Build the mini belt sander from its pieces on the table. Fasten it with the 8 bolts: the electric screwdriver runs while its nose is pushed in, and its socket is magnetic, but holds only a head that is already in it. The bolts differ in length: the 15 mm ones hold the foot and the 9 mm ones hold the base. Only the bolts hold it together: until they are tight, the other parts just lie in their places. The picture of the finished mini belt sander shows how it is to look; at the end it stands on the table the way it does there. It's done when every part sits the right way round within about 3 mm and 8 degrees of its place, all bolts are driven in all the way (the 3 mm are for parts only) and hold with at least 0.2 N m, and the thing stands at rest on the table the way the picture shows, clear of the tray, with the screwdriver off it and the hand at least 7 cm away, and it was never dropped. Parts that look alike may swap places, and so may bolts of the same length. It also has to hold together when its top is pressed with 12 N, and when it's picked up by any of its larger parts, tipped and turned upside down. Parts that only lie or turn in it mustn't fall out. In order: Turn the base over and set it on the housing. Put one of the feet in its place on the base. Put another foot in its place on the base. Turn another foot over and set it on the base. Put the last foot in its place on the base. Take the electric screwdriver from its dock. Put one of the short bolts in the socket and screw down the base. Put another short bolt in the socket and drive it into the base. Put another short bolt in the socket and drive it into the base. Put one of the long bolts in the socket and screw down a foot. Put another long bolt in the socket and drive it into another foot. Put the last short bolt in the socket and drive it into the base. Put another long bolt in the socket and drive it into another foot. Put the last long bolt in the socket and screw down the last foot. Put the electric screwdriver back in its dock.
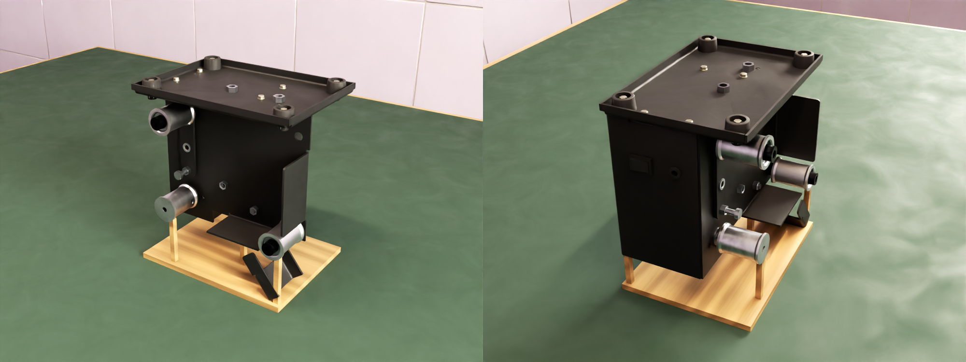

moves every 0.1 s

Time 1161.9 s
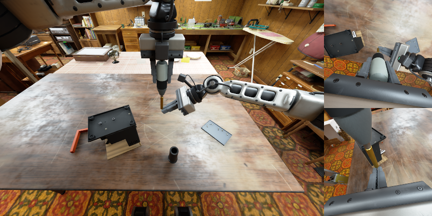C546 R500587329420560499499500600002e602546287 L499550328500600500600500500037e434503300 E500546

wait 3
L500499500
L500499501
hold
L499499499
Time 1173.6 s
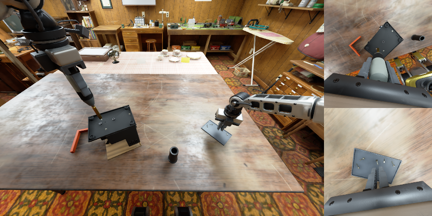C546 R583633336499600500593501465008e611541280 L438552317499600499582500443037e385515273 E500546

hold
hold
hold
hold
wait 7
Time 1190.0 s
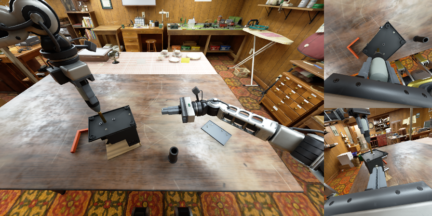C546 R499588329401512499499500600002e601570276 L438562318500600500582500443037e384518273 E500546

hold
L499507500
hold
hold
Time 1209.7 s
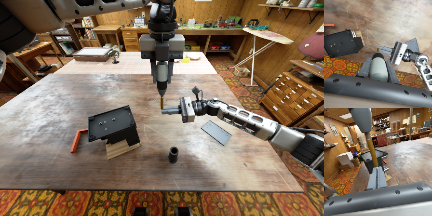C546 R499588329401512499499500600002e601569276 L500551329500600500600500501037e434504300 E500546

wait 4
L500500500
L500500501
L499499501
L498499500
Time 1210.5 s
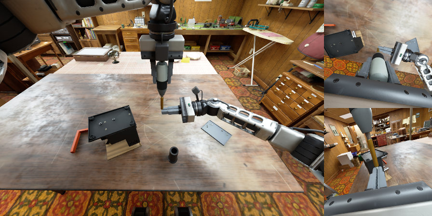C546 R499588329401513500500500600002e601569276 L500551329500600499600500500037e434505300 E500546

L498499499
L499499498
L501499498
hold
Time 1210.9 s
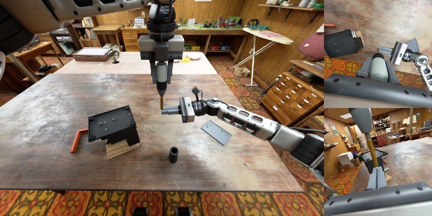C546 R499588329401513499499500600002e601569276 L499551328500600500600500501037e434504300 E500546

L502500500
hold
L500500501
L499499501
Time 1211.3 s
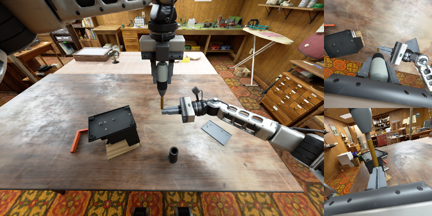C546 R499588329401513500500500600002e601569276 L500551329500600500600500500037e434504300 E500546

hold
L499499499
L499500499500505500500
L500500499500511501500
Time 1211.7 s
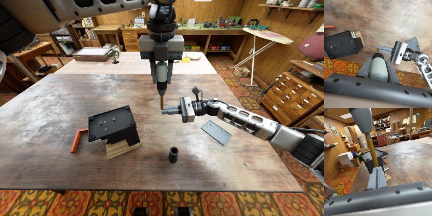C546 R499588329401513499499500600002e601569276 L499551329500600500600500495037e434505300 E500546

L500500500500517501500
L500500500500522500500
L499499500500526500500
L499499500500527500500
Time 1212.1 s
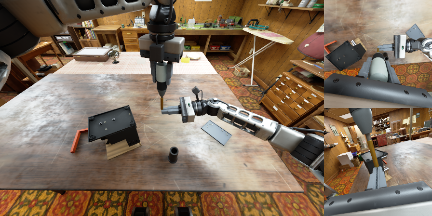C546 R499588329401512499499500600002e601569276 L499551329500600500592500462037e434506301 E500546

L499499500500527500500
L500499500500528500500
L500499500500528501500
L500499500500528500500
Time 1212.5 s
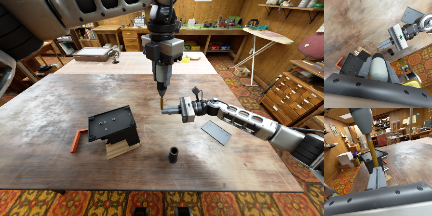C546 R499588329401512499499500600002e601569276 L499551329499600500569500428037e434508301 E500546

L499499500500527500500
L499499500500527500500
L500499500500528500500
L500499500500528500500
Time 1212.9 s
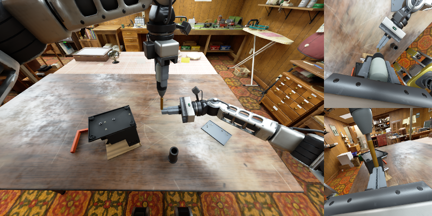C546 R499588329401512499500500600002e601569276 L499551329500600500534500406037e434509302 E500546

L500499500500527500500
L500499500500526500500
L500499500500523500500
L500499500500520500500
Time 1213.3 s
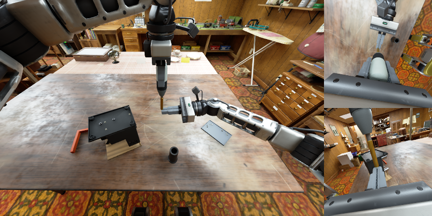C546 R499588329401512500500500600002e601569276 L499551329500600500501500400037e434511302 E500546

L500499500500516500500
L500499500500511500500
L500499500500506500500
hold
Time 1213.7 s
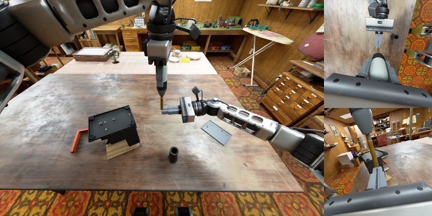C546 R499588329401512499499500600002e601569276 L499551329500600500483500401037e434511302 E500546

hold
hold
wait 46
R500500500500500500514
R500500500500500500507
